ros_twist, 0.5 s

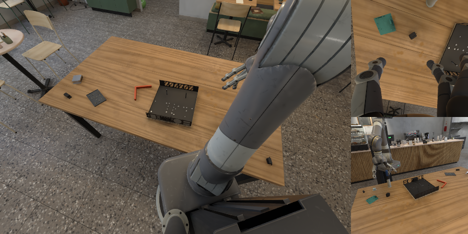R 399 -350 293, 0 0 -100, 37 93 0, 103, tips 0 -72 182, 30 116 164, 0 55 186, -30 116 164. Base. Head -15 58. Camera 7 139 800, 51 -14 -85, -26 -97 0

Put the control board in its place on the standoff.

twist: {linear: {x: -0.120, y: -0.070, z: -0.190}, angular: {x: 0.00, y: -0.01, z: -1.23}}
gripper: {position: 0.092}
thumb: {thumb_x: 0.000, thumb_y: 0.005, thumb_z: -0.014}
index: {index_x: 0.000, index_y: 0.017, index_z: -0.013}
middle: {middle_x: 0.000, middle_y: 0.026, middle_z: -0.014}
ring: {ring_x: 0.000, ring_y: 0.017, ring_z: -0.013}
cmd_vel: {linear: {x: 0.000, y: 0.000}, angular: {z: 0.000}}
head: {pan: 0.00, tilt: 0.00}
